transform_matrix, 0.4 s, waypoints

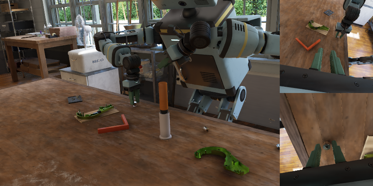R 385 -173 786, 0 -1 -100, 100 5 0, 29. L 498 137 1032, 1 -82 -57, -100 -2 0, 20. Base. Camera 1318 863 1264, -65 -70 -30, -71 70 -7
right matrix: -0.054 0.999 -0.004 0.385 0.999 0.054 -0.010 -0.173 -0.010 -0.004 -1.000 0.786; gripper: 0.029
left matrix: 0.012 -1.000 0.012 0.498 -0.572 -0.016 -0.820 0.137 0.820 0.003 -0.572 1.032; gripper: 0.020
base: 0.000 0.000 0.000

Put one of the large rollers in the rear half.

right matrix: -0.053 0.999 -0.003 0.385 0.999 0.053 -0.010 -0.173 -0.010 -0.003 -1.000 0.785; gripper: 0.000
left matrix: 0.009 -1.000 0.012 0.498 -0.572 -0.015 -0.820 0.137 0.820 0.000 -0.572 1.032
